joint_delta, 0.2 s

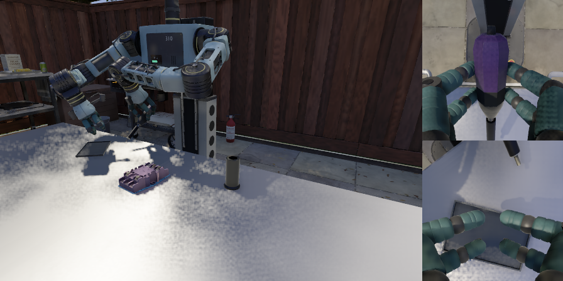R joints 51 34 -62 93 84 -96 -2, 409 -96 68, -34 25 -90, 58 81 1, 14, tips 19 -15 109, 19 15 109, -19 15 109, -19 -16 109. L joints 64 18 -83 110 95 -96 3, 240 -14 116, -49 -1 -87, -2 100 -1, 27, tips 18 20 130, 19 -23 131, -19 -23 131, -19 20 130. Torso joints 670. Base. Camera 998 734 375, -82 -47 -34, -50 87 1

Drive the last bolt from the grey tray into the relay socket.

R500499500497501499499501t500500500i500500500m500500500r500500500 L455618565560573564611485t500476490i500540478m500539478r500463479 B500500500
